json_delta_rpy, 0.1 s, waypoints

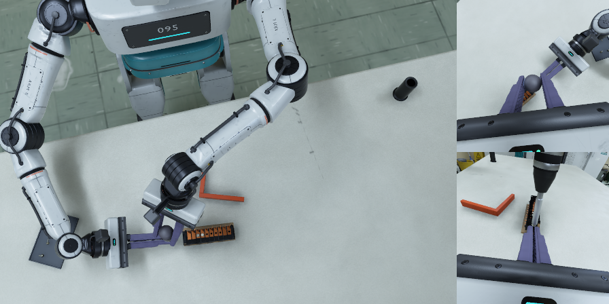R 586 -125 52, 9 89 -44, 99 -11 -1, 3. L 595 -110 211, 34 -30 -89, -63 -78 3, 35. Base. Camera 727 7 1278, -27 7 -96, 22 97 1

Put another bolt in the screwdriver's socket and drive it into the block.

{"right": {"position": {"x": 0.4, "y": 0.9, "z": 1.9}, "rotation": {"roll": 0.2, "pitch": -0.1, "yaw": 0.0}, "grip": 0.00}, "left": {"position": {"x": 0.0, "y": 0.8, "z": -3.3}, "grip": 0.20}, "base": {"forward": -0.2, "left": 0.0, "turn_left": 0.0}}
